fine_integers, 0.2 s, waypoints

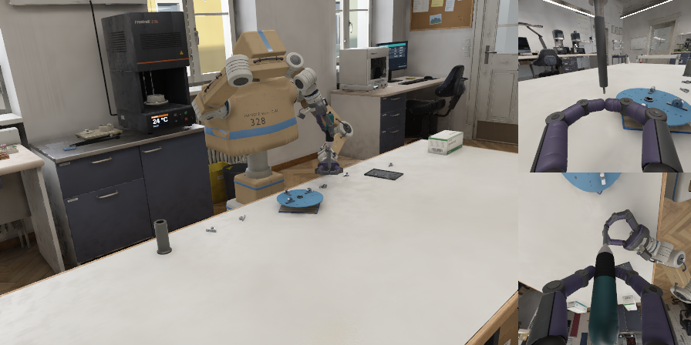R 448 14 266, 13 39 -91, -94 35 1, 24, tips 0 -20 145, 0 21 146. L 448 13 95, 69 -72 1, -72 -69 0, 0, tips 0 7 130, 0 -6 130. Base. Camera 1533 -1213 643, -74 59 -31, 64 77 -7
44833,1373,26557,-15762,22843,3607,2395,0,-2001,14519,0,2053,14566,44808,1336,9494,17352,-7379,17548,0,0,710,12975,0,-624,13041,0,0,0

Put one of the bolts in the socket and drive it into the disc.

44826,1355,26635,-15763,22841,3606,912,0,703,13237,0,-2022,12088,44809,1344,9497,17345,-7376,17548,0,0,724,12880,0,-591,13035,0,1,0
